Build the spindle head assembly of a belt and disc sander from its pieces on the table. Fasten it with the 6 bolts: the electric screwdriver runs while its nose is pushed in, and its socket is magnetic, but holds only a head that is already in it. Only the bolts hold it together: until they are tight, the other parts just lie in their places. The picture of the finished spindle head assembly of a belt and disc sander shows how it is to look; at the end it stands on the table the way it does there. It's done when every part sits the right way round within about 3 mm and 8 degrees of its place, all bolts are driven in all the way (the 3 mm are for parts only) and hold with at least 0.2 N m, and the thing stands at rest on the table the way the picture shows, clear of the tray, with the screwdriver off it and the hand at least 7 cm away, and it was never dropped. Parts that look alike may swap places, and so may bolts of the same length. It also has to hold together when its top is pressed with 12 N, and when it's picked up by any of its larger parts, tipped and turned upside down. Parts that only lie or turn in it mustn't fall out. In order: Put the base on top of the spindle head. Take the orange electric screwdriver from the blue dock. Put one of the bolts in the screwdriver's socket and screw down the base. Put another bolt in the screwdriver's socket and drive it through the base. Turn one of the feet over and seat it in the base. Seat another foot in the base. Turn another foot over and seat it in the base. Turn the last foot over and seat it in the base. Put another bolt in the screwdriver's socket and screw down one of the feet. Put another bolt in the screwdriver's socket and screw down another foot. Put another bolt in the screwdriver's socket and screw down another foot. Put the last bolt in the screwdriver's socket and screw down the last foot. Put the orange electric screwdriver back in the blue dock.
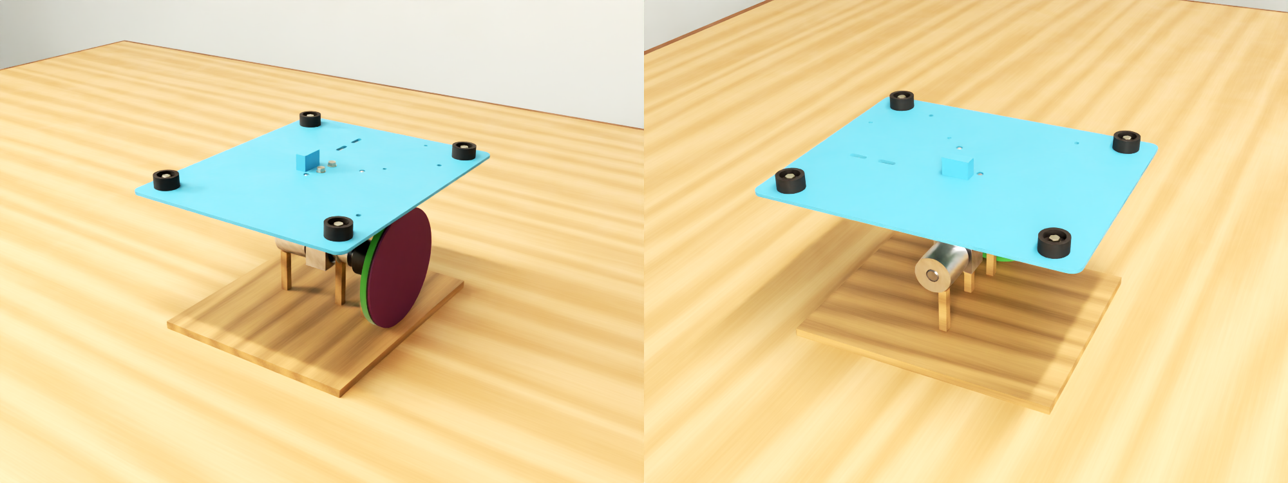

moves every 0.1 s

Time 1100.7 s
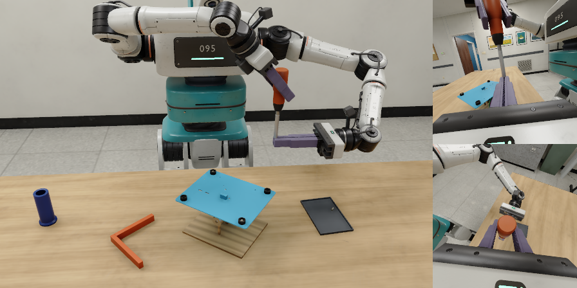C530 R553597497559577523535501406037e439554505 L546632493401499490490499599002e630602567

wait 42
L500500500500500500514
L500500500500500500508
hold
hold
hold
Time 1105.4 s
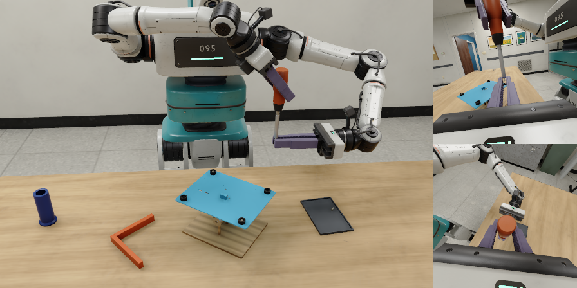C530 R553597497559577522534501406037e439554505 L546632493401499490490499599010e630602567

hold
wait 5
L506501501
R499499500 L513502501
R494498500 L524503502
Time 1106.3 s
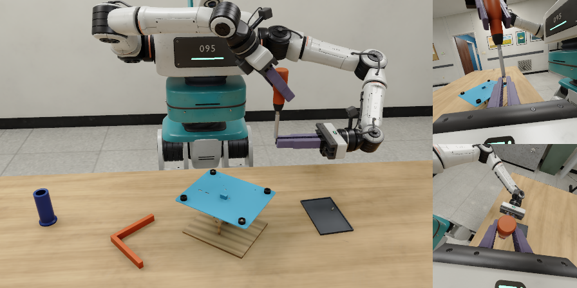C530 R553597497559577522534501406037e439554505 L549633494401500490490499599010e630602568

R489497497 L532506503501500499500
R485501486500503500500 L532514499508500490500
R484508474500506501500 L528522494515499479500
R489516461500509501500 L524527492519497472500
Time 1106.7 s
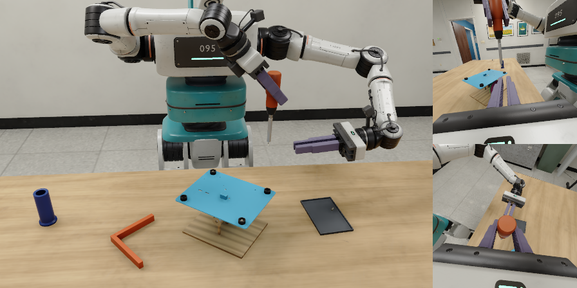C530 R547598491560578519530501405037e434555505 L562639493402517490488489599010e631599570

R496522455500511500500 L523530492522494468500
R499524455500511500500 L523530492522491466500
R500521458499511500500 L523529492520489466500
R500519470499508500500 L524529491518487466500
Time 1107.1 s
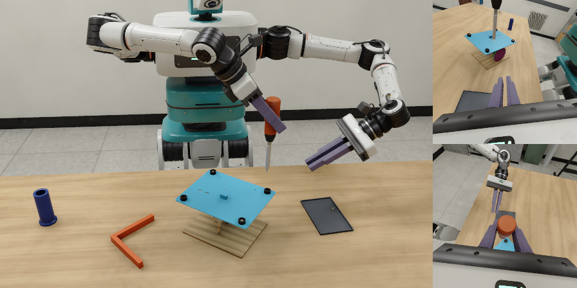C530 R546608471562578510514501401037e437561502 L572652490424564493465469588010e631593569

R500519483500505500500 L525528491517484465500e496487482
R500516493 L526527491515482465500
R500512499 L527526491512482466500
R500506500 L526522492509482468500
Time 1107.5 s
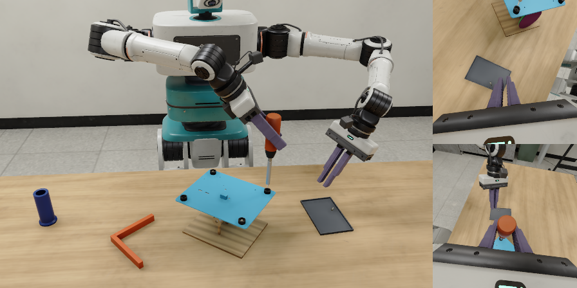C530 R546615466563578507510501400037e437565501 L582662486462592497434475571010e628589560

R499501500 L524516493506484472500
L517511495503488480500
L510507497501493487500e493495487
L505503499500497493500
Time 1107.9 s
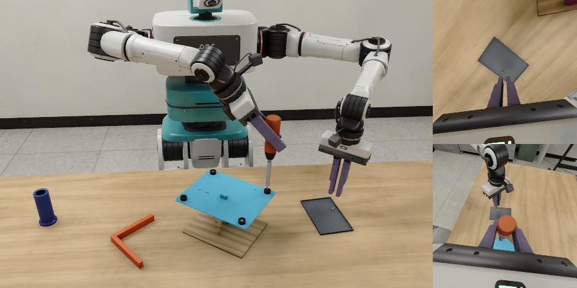C530 R546616466563578507510501400037e437565501 L592669484499600501415499553010e625587551

L501501500500499498500
hold
L500500500
hold
hold
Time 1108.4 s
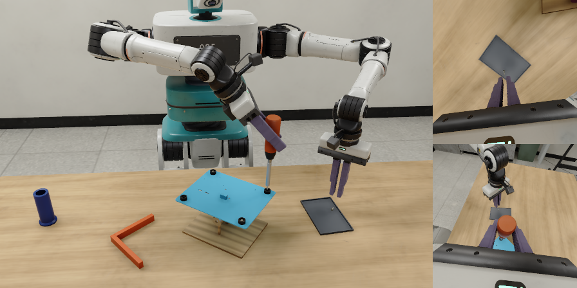C530 R546616466563578507510501400037e437565501 L592669484501600501415501552010e624587550

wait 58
R500501500 L499503499
R500503500 L499507497
R500504501 L498513494
R500504501 L495518491500499500500
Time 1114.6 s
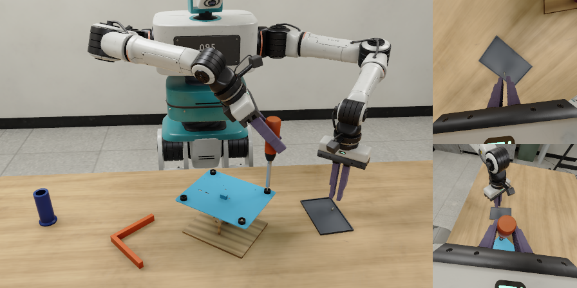C530 R546617466563578507510501400037e437565501 L592672482501600501415501552010e623588548

R500504500 L495519491
R499504499 L496516493
R499505499 L498512496
R500502499 L499509499
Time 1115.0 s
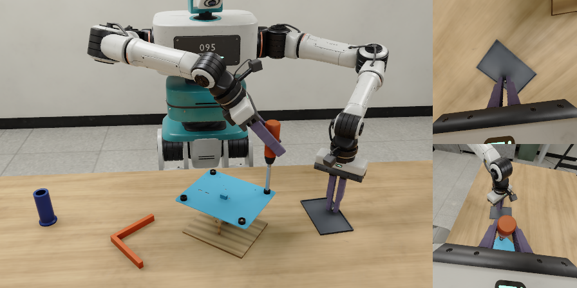C530 R546620466563578507510501400037e437566500 L590679479501600501414500551010e621591544

R501502500 L499506501
R502502501 L499502500500500500497
hold
R501501502
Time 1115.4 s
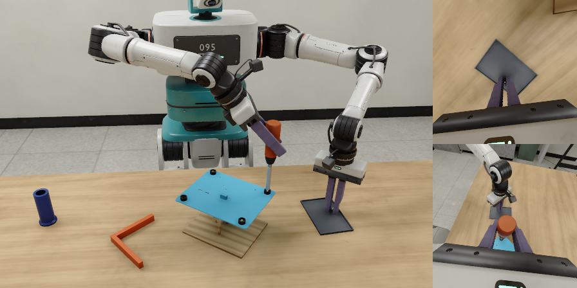C530 R547620466562578507510501400037e437566500 L590681479501600501414501551010e620591544

R500501502
R499500501 L500500500
R498501500 L499498500
R499501499500500500500 L498494501
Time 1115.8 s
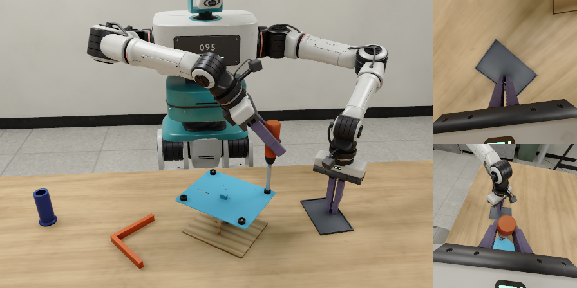C530 R546620466563577507510500400037e436566500 L589681479501600501414501551007e620591544

R500501498 L493494503500500500497
R502501498 L486497507
L487502506
R502501500 L494506503
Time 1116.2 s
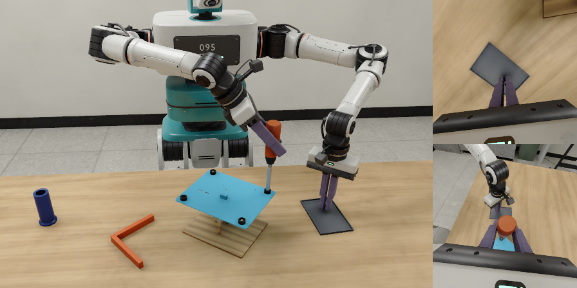C530 R547620466562578507510501400037e437566500 L585679481501600501414501551006e620591544

L498507501
R501501501 L500503500500500500505
R500500501 L500500499500500500504
R499500500
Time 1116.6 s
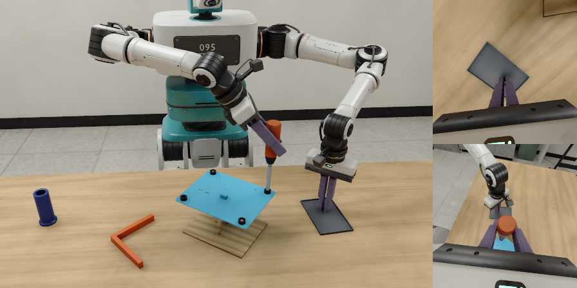C530 R547620466562578506510500400037e437566501 L584681482501600501414501551006e620591543

R499500499 L500500500
hold
R500501499
R501501499
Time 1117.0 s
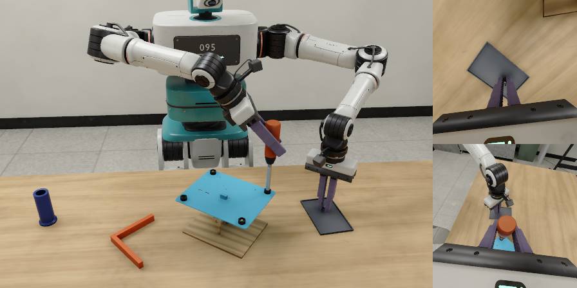C530 R547620466563577507510501400037e437566500 L584681482501600501414501551010e620591544

hold
R501501500
hold
hold
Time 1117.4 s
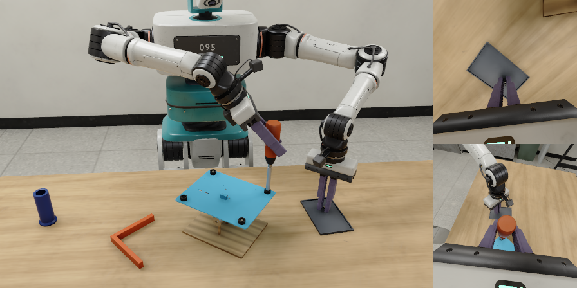C530 R547620466563578507510501400037e437566501 L584681482501600501414501551010e620591544

hold
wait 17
R500502500 L500496500
R501504500 L500490501500500500503
R501505500 L503481504
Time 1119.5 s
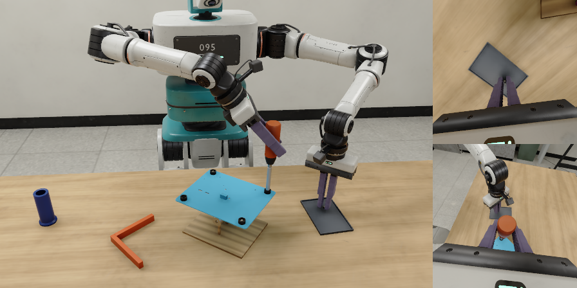C530 R547620466563578507510501400037e437566500 L584679482501600501414501551010e621590544

R501507500 L507475508e508487512
R501508500 L507478509
R501509500 L505486507500500500496
R501510499 L503494503
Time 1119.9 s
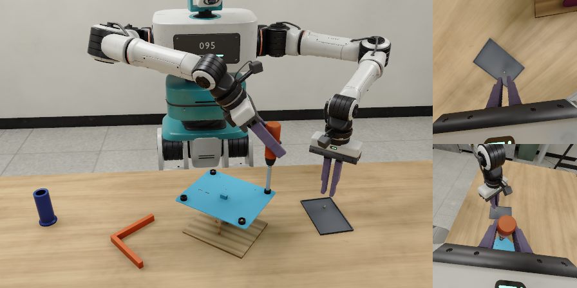C530 R547621466563578506510500400037e437566500 L587669485501600500414501551013e624586549

R501511499 L502498501
L501500500501500500504
L500501499
hold
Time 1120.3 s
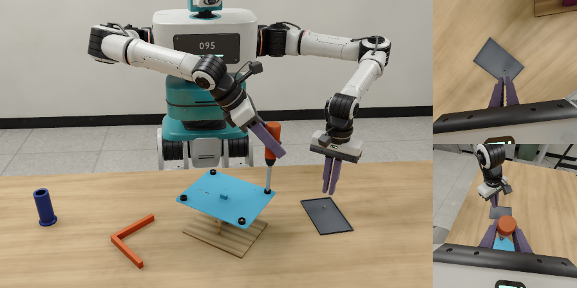C530 R547621466563578507510501400037e437566500 L587669486501600501414501551007e624586549

hold
hold
hold
hold
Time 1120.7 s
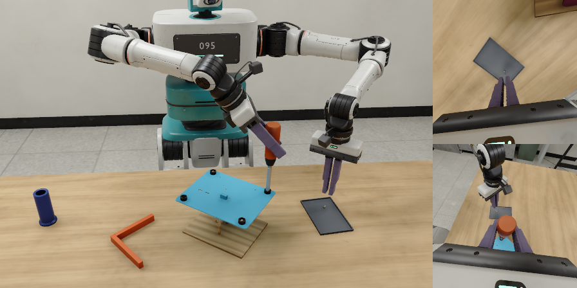C530 R547621466563578507510501400037e437566500 L587669486501600501414501551007e624586549

hold
hold
hold
hold
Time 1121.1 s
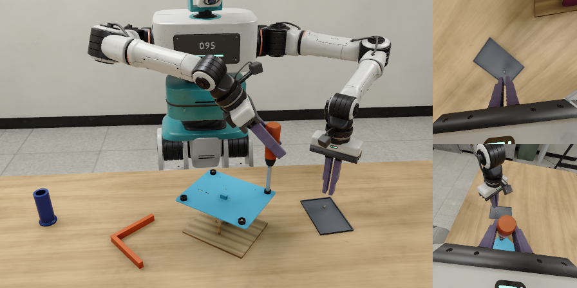C530 R547621466563578507510501400037e437566500 L587669486501600501414501551007e624586549

hold
hold
hold
hold
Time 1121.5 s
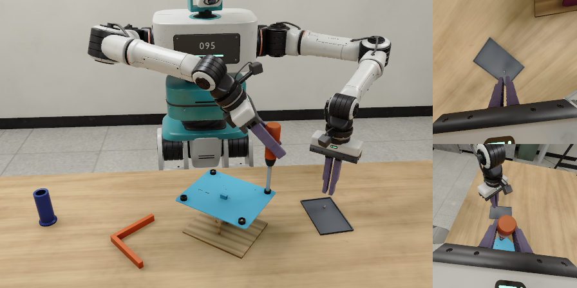C530 R547621466563578507510501400037e437566500 L587669486501600501414501551007e624586549

hold
hold
hold
hold
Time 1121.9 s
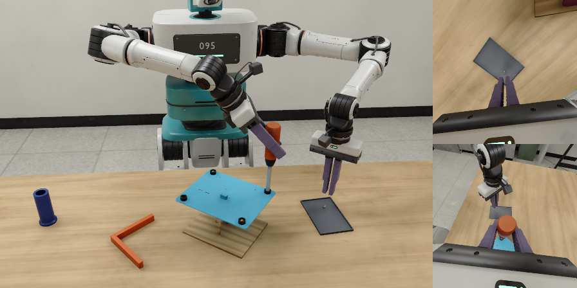C530 R547621466563578507510501400037e437566500 L587669486501600501414501551007e624586549

hold
hold
hold
hold
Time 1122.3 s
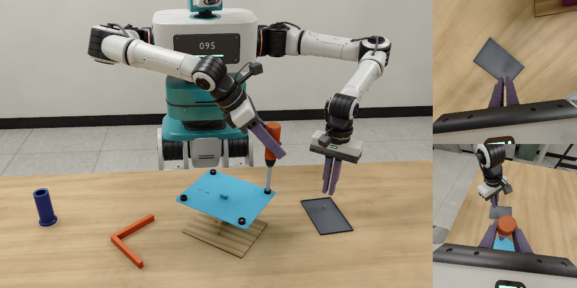C530 R547621466563578507510501400037e437567500 L587669486501600501414501551007e624586549

hold
hold
hold
hold
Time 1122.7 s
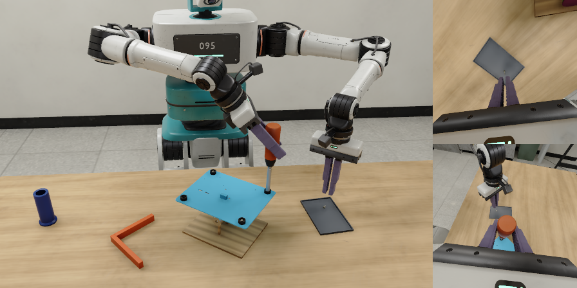C530 R547622466563578507510501400037e437567500 L587669486501600501414501551007e624586549

hold
hold
hold
hold
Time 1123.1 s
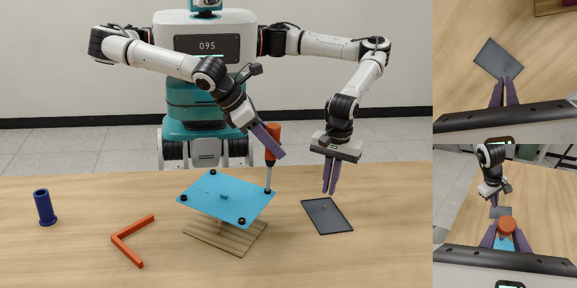C530 R547622466563578507510501400037e437567500 L587669486501600501414501551007e624586549

hold
hold
hold
hold
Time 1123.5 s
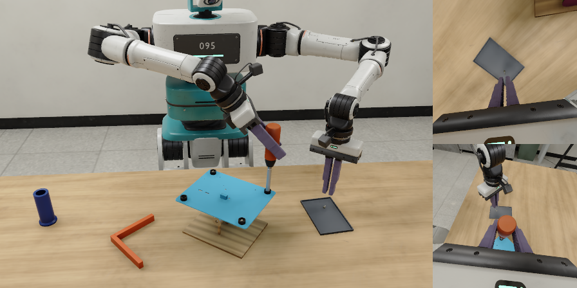C530 R547622466563578507510501400037e437567500 L587669486501600501414501551007e624586549

hold
hold
hold
hold
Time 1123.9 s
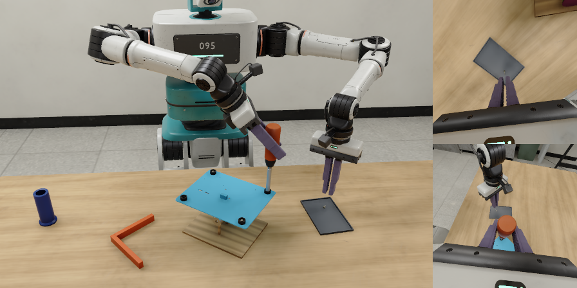C530 R547622466563578507510501400037e437567500 L587669486501600501414501551007e624586549

hold
hold
hold
hold
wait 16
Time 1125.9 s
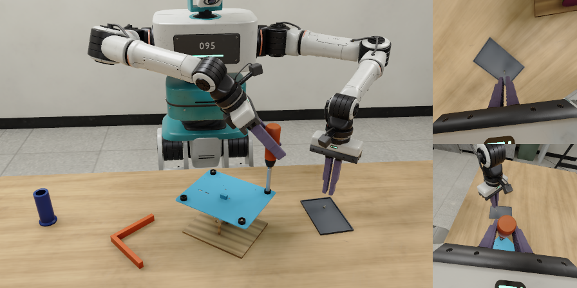C530 R547622466563578507510501400037e437567500 L587669486501600501414501551007e624586549

hold
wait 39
R501506500 L500502500
R501502500 L500507500
R501497500 L501513500
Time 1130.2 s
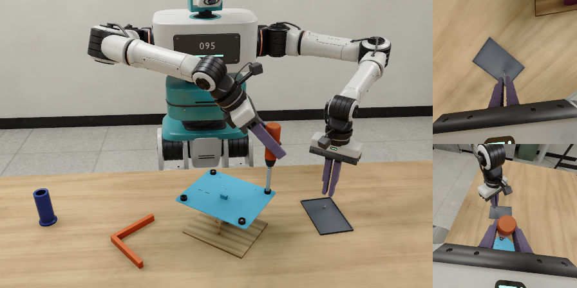C530 R547622466563578506510500400037e437566500 L587670486501600501414501551007e624587549

R501491500 L501518499
R500485501 L500521499
R497475501 L499517500500501500500
R490473500 L500511500
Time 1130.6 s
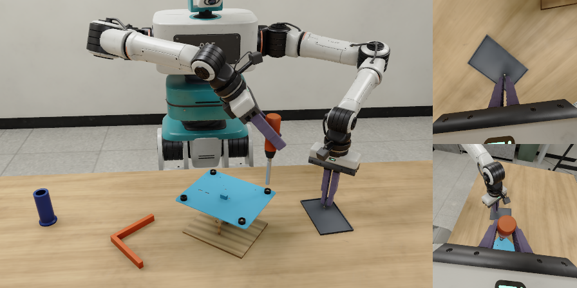C530 R546616466563578506510500400037e436563501 L587678485501600501414501552007e623590548

R475478500 L500509500
R459485503 L500507500
R450487503 L499504500
R448487503 L500501500500500500493
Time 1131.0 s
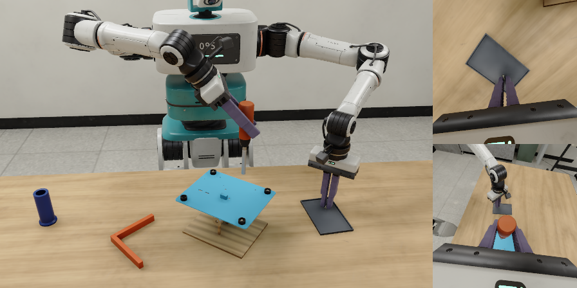C530 R527607467563577506509500400037e421559504 L587681485501600501414501552007e623591547

R449489504 L500501500
R450489504
R449488504
R449486504
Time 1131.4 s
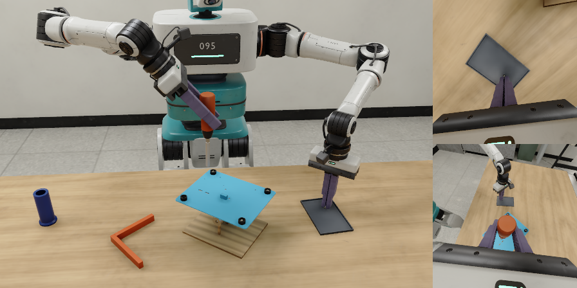C530 R505602469563577506509500400037e403559510 L587681485501600501414501552002e623591547

R448487505
R448489506
R449489506
R449489505
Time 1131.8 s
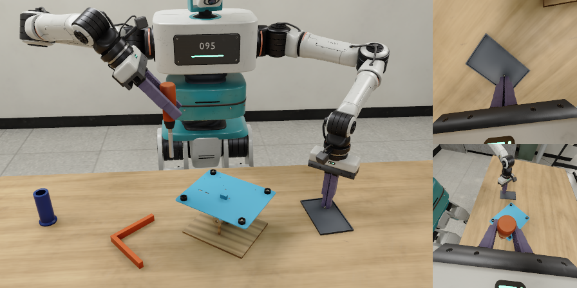C530 R485597471563577506509500400037e387561520 L587681485501600501414501552002e623591547

R450488504
R451486504
R455488505e483502519
R460491505
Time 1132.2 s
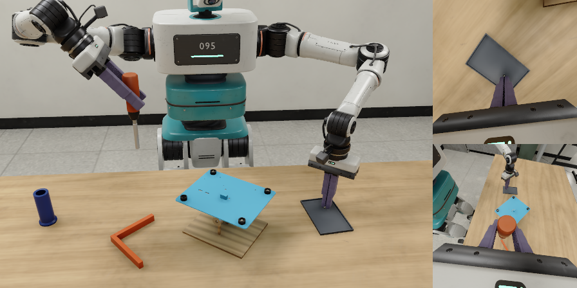C530 R461592473563577506509500400037e378564529 L587681485501600501414501552002e623591547

R469493503
R478496502
R489498501
hold
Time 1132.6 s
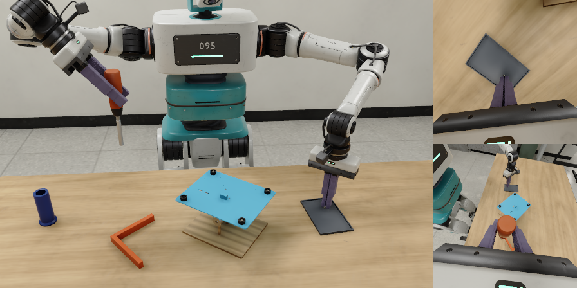C530 R453590474563578506510500400037e374565533 L587681485501600501414501552002e623591547

hold
hold
hold
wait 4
R506499500 L500497500
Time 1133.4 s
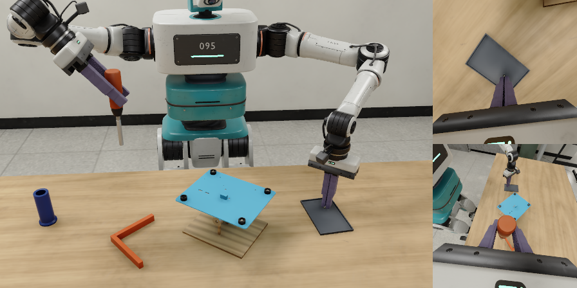C530 R453590474563578506510500400037e374565532 L587681485501600501414501552002e623591547

R514499501500499500500 L500492501
R524499504500498500500 L498483501499502503500
R533500507500498500500 L494475502499505507500
R541501509500497500500 L487472504497511516500
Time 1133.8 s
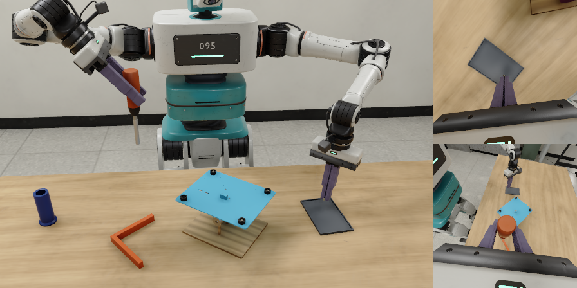C530 R463591475562578508512501401037e377563529 L586674486496600500416497555002e624589550

R546502511500496500500e516490486 L479472507495518525500
R549503513500496500500 L476471508491522530500
R549503514500496500500 L475469508488522532500
R549503513500496499500 L475467508486521532500
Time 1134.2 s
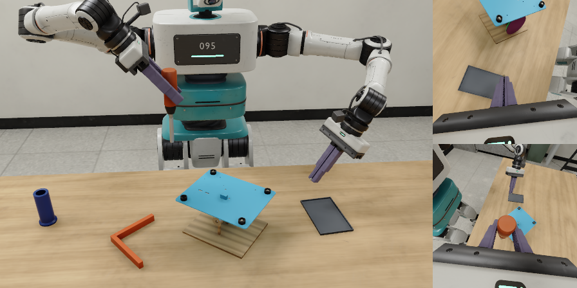C530 R487592482561578512519501402037e386559522 L574659489449586494448475582002e630590564

R550502511500496499500 L475467508483520532500
R550501511500496500500 L476467508480518532500
R551500511499496500500 L475467508479515531500
R549501511499496499500e534489486 L475470507479512529500
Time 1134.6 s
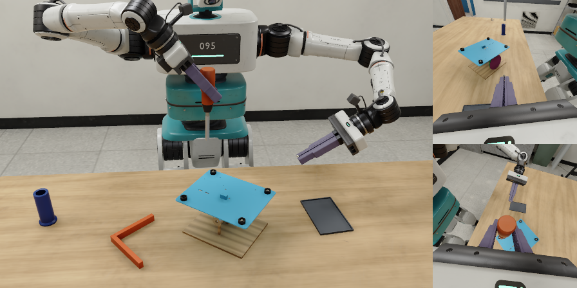C530 R507593486560578516525501403037e400555514 L564646492417556491479484596002e632593572

R547502511500496499500 L475474506480509525500
R547501510500497499500 L472481503487505516500e499503497
R548501511500497499500 L469488500
R548502511500496499500 L474494499
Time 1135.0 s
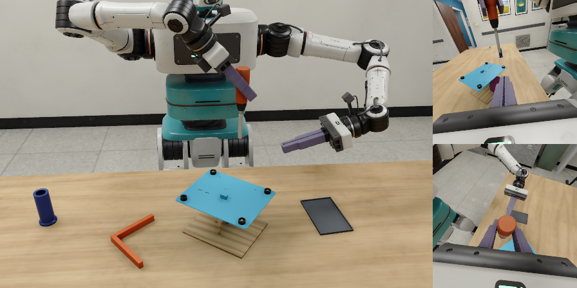C530 R531595492560578520531501405037e417552508 L550637494406532490489499599002e631595571

R548502511500496500500 L482498499
R544502509 L491499500
R538502507499499499500
R528502504
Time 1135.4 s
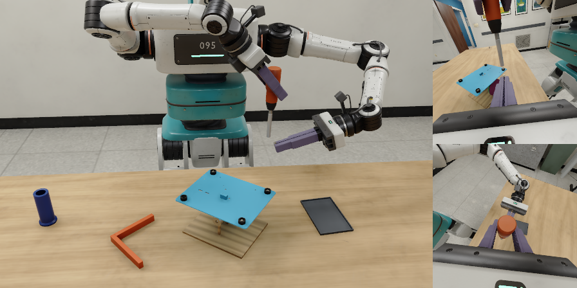C530 R548596496559578522535501406037e435551506 L547637493406532490489499599002e631595570

R518501502
R508500500
R502499500
hold
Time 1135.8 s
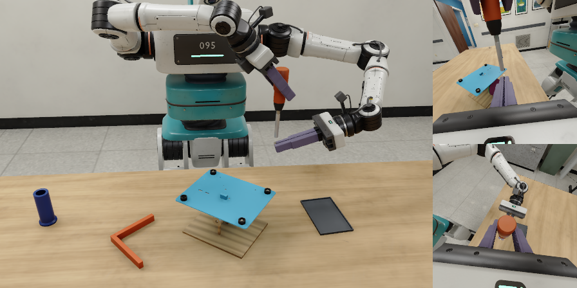C530 R554596497559577522535500406037e439552506 L547637493406532490489499599002e631595570

hold
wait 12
L500500500500500500506
L500498499500500503500
L499495499499500506500
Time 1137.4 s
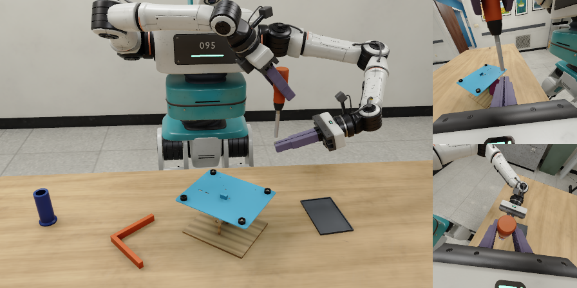C530 R553596497559577522535500406037e439552506 L547637493405530490489499599002e631595570

L498493499499500508500
L499492499499500508500
L500492499500500505500
L500493499
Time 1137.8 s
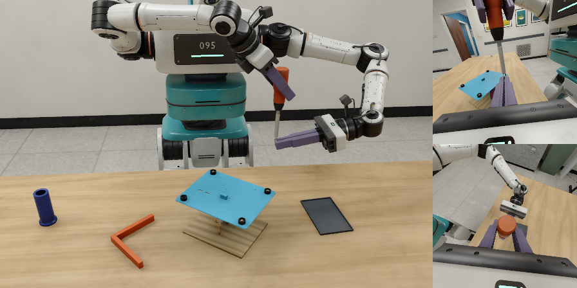C530 R553596497559577522535500406037e439552506 L547633493403520490489499599002e631597569

L500495500500500501500
L502496501499500502500
L502495501499500503500
L500495501500500504500
